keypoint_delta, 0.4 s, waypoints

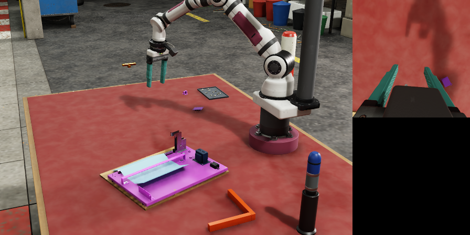R -90 554 1700, -10 99 10, 73 1 68, 59. Camera 1456, -1 38 92, 100 2 0

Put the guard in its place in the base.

R566533648497500503495499505
